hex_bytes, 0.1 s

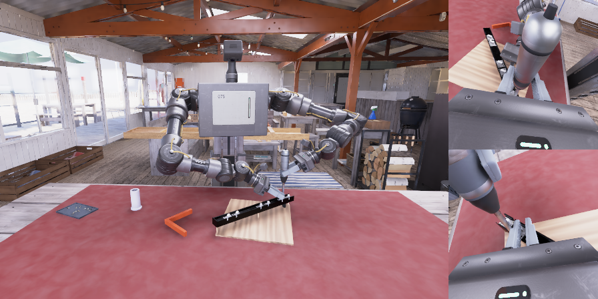R 247 453 993, 86 47 -20, -23 0 -97, 11. L 261 354 1023, -88 48 -2, -2 1 100, 35. Base. Camera 527, 0 24 97, 100 0 0

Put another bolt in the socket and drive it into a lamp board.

800800800800800800E747FC804806800800800FED800800800
